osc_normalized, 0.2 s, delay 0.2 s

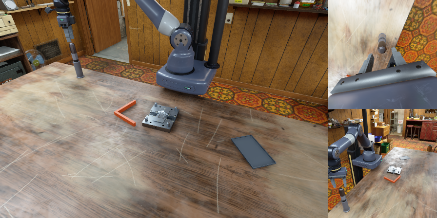R 213 -605 999, 1 -1 -100, -84 -54 0, 54. Base. Camera 984 309 1318, -73 -32 -60, -41 91 2

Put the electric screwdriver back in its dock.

[0.001, -0.001, 0.006, 0.000, 0.000, 0.000, 0.02, 0.000, 0.000, 0.000]
